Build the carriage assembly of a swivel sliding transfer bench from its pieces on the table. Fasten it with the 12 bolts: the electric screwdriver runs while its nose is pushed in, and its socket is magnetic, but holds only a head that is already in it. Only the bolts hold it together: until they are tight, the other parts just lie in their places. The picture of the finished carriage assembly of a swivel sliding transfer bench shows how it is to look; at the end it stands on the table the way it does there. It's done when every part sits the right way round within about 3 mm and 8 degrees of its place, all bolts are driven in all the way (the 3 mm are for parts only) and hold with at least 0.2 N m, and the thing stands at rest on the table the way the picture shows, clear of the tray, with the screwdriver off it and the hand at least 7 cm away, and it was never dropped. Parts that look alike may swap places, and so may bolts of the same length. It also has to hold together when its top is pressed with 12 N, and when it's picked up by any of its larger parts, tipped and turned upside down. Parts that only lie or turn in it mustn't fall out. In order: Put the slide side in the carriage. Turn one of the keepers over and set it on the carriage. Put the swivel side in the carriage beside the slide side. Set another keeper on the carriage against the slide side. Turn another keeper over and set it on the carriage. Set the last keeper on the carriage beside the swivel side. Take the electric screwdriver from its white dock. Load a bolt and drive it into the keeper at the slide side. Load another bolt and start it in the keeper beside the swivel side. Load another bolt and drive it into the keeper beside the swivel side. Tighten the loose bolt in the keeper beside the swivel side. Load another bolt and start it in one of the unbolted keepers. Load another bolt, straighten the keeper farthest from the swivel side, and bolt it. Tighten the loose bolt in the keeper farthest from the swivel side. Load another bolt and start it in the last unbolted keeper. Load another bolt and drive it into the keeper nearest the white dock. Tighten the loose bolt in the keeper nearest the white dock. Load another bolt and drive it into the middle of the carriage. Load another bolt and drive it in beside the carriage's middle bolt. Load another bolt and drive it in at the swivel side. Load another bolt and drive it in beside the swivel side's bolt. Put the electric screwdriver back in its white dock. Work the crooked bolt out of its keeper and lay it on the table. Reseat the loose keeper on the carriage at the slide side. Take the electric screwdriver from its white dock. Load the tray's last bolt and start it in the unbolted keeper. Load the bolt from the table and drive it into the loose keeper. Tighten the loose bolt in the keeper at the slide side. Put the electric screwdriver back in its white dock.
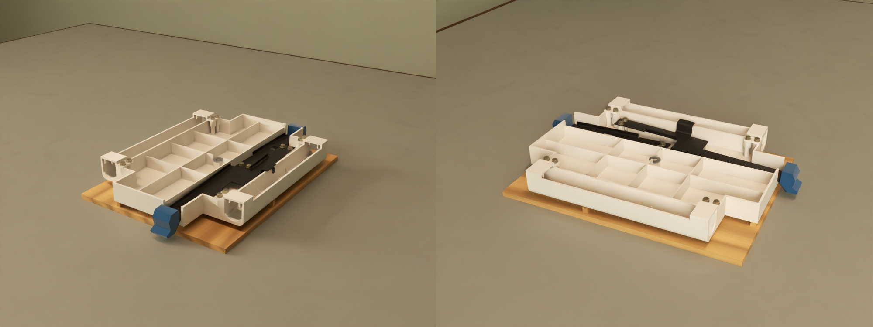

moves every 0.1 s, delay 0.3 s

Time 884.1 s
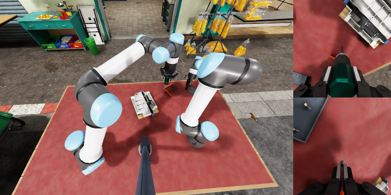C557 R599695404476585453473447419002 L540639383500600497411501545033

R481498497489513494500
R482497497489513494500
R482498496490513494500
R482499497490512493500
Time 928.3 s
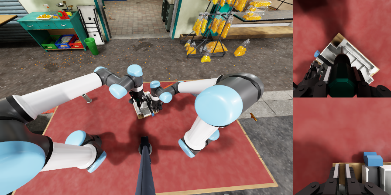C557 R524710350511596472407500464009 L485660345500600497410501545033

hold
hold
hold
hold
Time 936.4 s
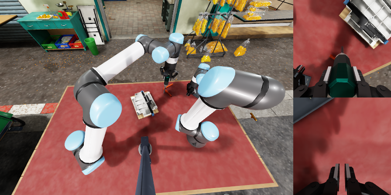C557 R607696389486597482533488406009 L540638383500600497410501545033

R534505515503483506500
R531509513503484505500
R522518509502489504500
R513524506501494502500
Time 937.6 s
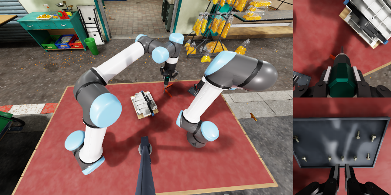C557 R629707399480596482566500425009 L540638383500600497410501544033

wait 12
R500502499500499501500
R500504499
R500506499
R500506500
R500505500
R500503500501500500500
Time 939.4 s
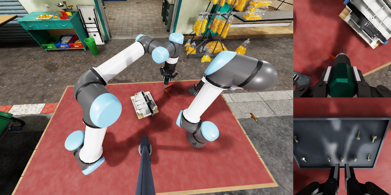C557 R629709399479596482567500425009 L540638382500600497410501545033

R500503500
R500503500
R500504500
R500504500500500500491
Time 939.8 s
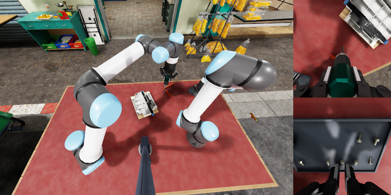C557 R629710399479596482567501425009 L540638382500600497410501545033

R500503500
hold
R500502500
hold
hold
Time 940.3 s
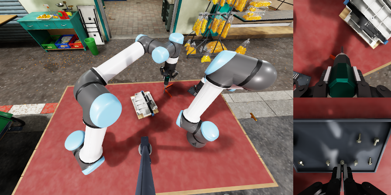C557 R629710399479596482566501425001 L540638383500600497410501545033

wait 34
R500501500
R500495500
R500487500
R498476500499502500500
R495470500497505499500
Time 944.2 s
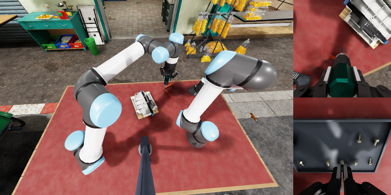C557 R629710399479596482566501425001 L540638383500600497410501545033

R490474500494509498500
R485482499492513497500
R482491498491515497500
R482496499490516497500
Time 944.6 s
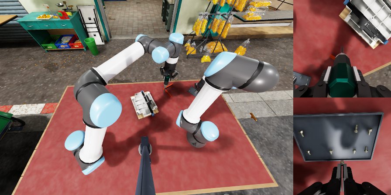C557 R627700399479596481562498422001 L540638383500600497410501545033

R482498499490516497500
R482499499491516497500
R482499499491516497500
R482499499491516497500
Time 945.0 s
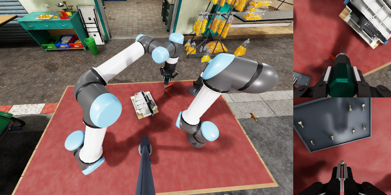C557 R619696398478593472539482410001 L540638382500600497410501545033

R481499500491515496500
R481499500491515496500
R482499499491515496500
R482498498491515495500
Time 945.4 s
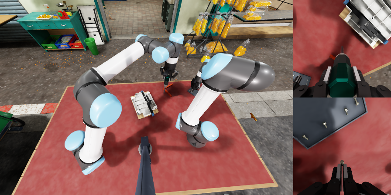C557 R612696398476591465518469407001 L540638382500600497410501544033

R482497499491515495500
R482498500491515495500
R483499500490514495500
R483498500490514494500
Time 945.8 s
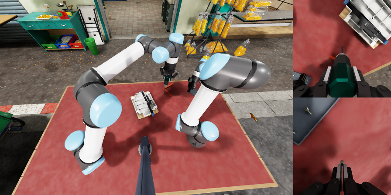C557 R603695397474587459494456410001 L540638382500600497410501545033

R482498499490514494500
R482498499490514494500
R482498499490514493500
R482498499490514493500
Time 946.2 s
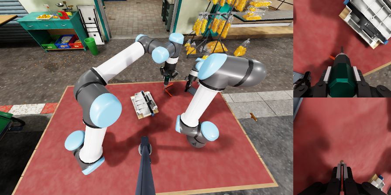C557 R594694397471582451468444424001 L540638382500600497410501545033

R482499499490513493500
R482499499489513493500
R481499499489513492500
R482499499490513492500
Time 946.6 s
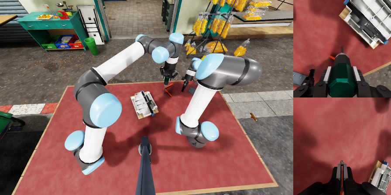C557 R586693397469578445447438442001 L540638383500600497410501544033

R482499498490513492500
R482498499490512492500
R481498499489512491500
R482498499489512491500
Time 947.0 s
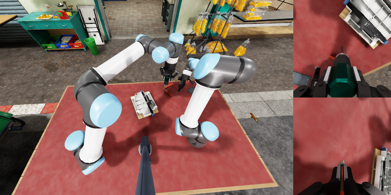C557 R579693396468573440432438461001 L540638382500600497410501545033

R482498499489511490500
R482498499489511490500
R482498499489511491500
R483498500489511491500
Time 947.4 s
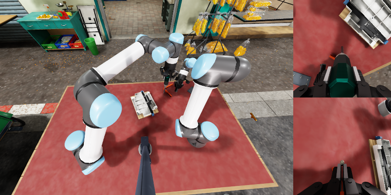C557 R570692396466566433417446488001 L540638382500600497410501545033

R482498499489510490500
R482497499489510489500
R482498500489510489500
R482498500489510490500
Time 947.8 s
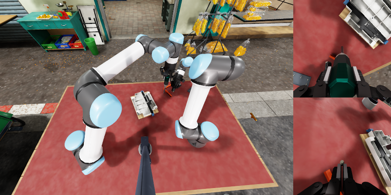C557 R563691396465561429410457508001 L540638383500600497410501545033

R482498499488510490500
R481498500488510489500
R481498497489510490500
R480498493489509490500
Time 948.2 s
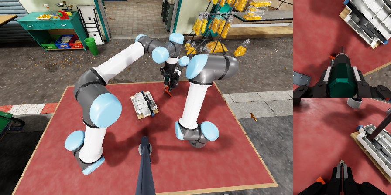C557 R555690395463554424407475527001 L540638382500600497410501545033

R480499484492507492500
R481500477495505495500
R487500479
R491500484
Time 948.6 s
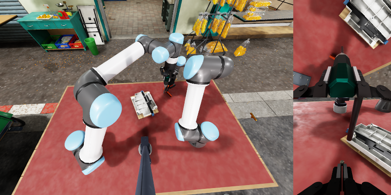C557 R546689393461547421409496542001 L540638383500600497410501545033

R496499493
hold
R501499500
hold
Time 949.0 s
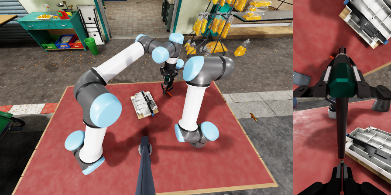C557 R541689385460546421411499545001 L540638383500600497410501545033

hold
hold
hold
hold
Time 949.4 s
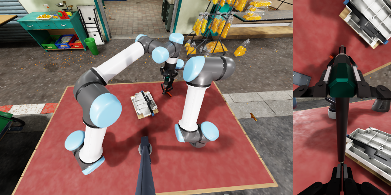C557 R541689385460546421411499545001 L540638382500600497410501545033

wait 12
L499501500
L498502499
hold
L500499500
L500500500
hold
L500500500
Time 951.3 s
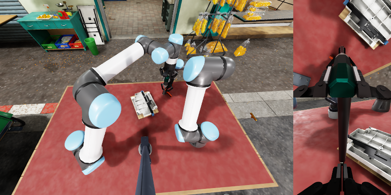C557 R541689385460546421411499545001 L539639382500600497410501545033

hold
hold
L500500500
hold
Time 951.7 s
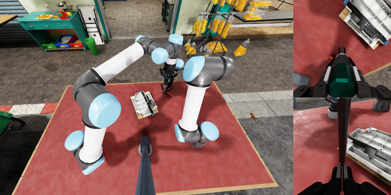C557 R541689385460546421411499545001 L539640382500600497410501545033

L500500500
hold
L500500500
hold
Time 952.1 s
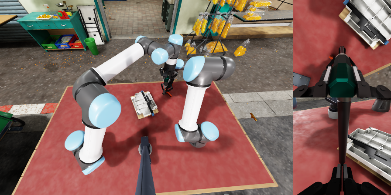C557 R541689385460546421411499545001 L539640382500600497410501545033

L500500500
L500500500500494500500
L500500500500486500500
L499500500500483500500
L499500500500482500500
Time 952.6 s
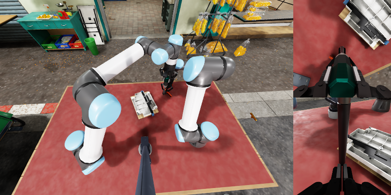C557 R541689385460546421411499545001 L539640382500600497410501544033

L500500500500482500500
L500501500500482500500
L500501500500482500500
R500499500499500500500 L500500500500483500500
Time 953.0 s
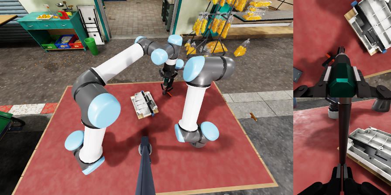C557 R541689385460546421411499545001 L539641382501600497401501515033

L500500500500494500500
L500501500500509499500
L500501500500517499500
L501501500500519500500
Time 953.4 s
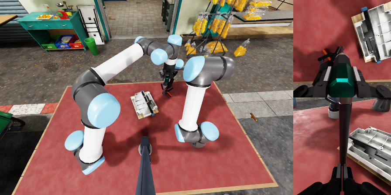C557 R541689385460546421411500545001 L539641382501600497400501495033

L501501500500518500500
L500501500500518500500
L500500500500518500500
R500499500 L500500500500518500500
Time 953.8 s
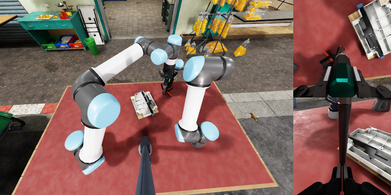C557 R541689385460546421411500545001 L539641382500600497402501518033

L500500500500519500500
L500500500500519500500
L500500500500518500500
L500500499500518500500
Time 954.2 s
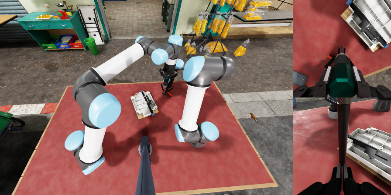C557 R541689385460546421411500545002 L539641382500600497412501548033

L500500499500518500500
L501499500500518500500
L500499500500518500500
L500500500500517500500
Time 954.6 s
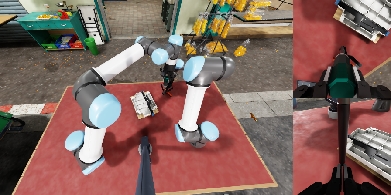C557 R541689385460546421411500545001 L539641382499600497429501570033

L500500500500512500500
hold
hold
hold
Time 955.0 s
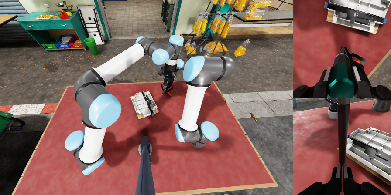C557 R541689385460546421411500545001 L539641382498600498446501584033

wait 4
L500499500500498500500
L500500500500492500500
L500500500500485500500
L500499500500482500500
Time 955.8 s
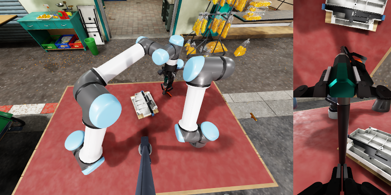C557 R541689385460546421411500545001 L539641382498600498448501585033

L500499500500482500500
L500499500500482500500
L500500500500482500500
L500500500500482500500
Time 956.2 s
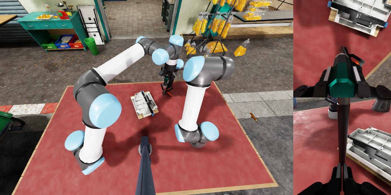C557 R541689385460546421411500545002 L539641382499600497428501569033

L500500501500482500500
L500499501500482500500
L500500500500482500500
L499500500500482500500
